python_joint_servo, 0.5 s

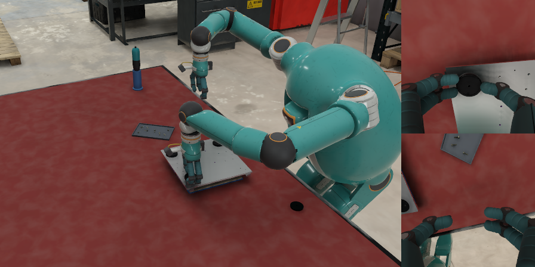R joints 84 96 -43 128 -77 92 -34, 400 -300 142, 0 1 -100, 0 -100 -1, 47, tips 0 -32 129, 12 32 130, -12 32 131. L joints 106 48 -71 90 -93 89 -25, 545 86 51, 0 -1 -100, 0 -100 1, 32, tips 0 27 130, 12 -22 130, -12 -23 130. Torso joints 372. Base. Camera 865 1193 913, -26 -82 -52, -96 29 2
right.servo_j([1.462, 1.676, -0.755, 2.228, -1.346, 1.610, -0.593])
right.gripper.move(0.047)
right.move_thumb(0.000, -0.032, 0.129)
right.move_index(0.012, 0.032, 0.130)
right.move_middle(-0.012, 0.032, 0.131)
left.servo_j([1.842, 0.841, -1.247, 1.575, -1.619, 1.547, -0.438])
left.gripper.move(0.032)
left.move_thumb(0.000, 0.027, 0.130)
left.move_index(0.012, -0.022, 0.130)
left.move_middle(-0.012, -0.023, 0.130)
torso.move(0.372)
base.move(0.000, 0.000, 0.000)

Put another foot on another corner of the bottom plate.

left.servo_j([1.831, 0.848, -1.250, 1.577, -1.626, 1.538, -0.445])
left.gripper.move(0.018)
left.move_thumb(0.000, 0.020, 0.128)
left.move_index(0.012, -0.016, 0.127)
left.move_middle(-0.012, -0.016, 0.128)
